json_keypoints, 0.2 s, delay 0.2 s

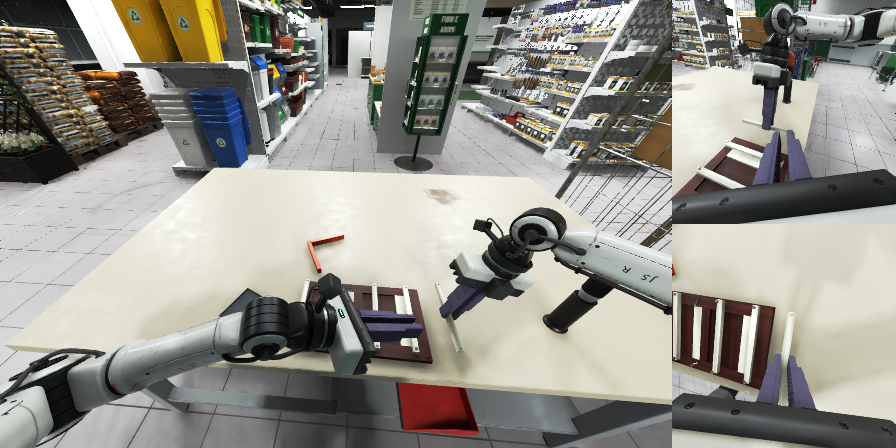R 459 -236 56, 0 24 -97, 0 -97 -24, 12. L 376 -116 136, 26 -89 -38, -91 -36 21, 11. Base. Head 4 38. Camera 156 6 536, 79 6 -61, 7 -100 0
{"right": {"points": [459.9, -264.8, 172.3, 459.5, -220.4, 59.7, 459.5, -251.1, 52.1]}, "left": {"points": [344.5, -9.3, 182.1, 361.2, -121.2, 139.3, 389.9, -110.1, 132.8]}, "base": [0.0, 0.0, 0.000], "head": [0.071, 0.662]}

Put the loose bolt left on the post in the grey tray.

{"right": {"points": [461.3, -262.6, 153.0, 461.4, -250.1, 33.2, 461.4, -270.5, 32.8]}, "left": {"points": [354.6, -4.5, 182.0, 378.0, -109.0, 125.5, 407.7, -99.1, 128.3]}, "base": [0.0, -0.1, 0.000], "head": [0.069, 0.662]}
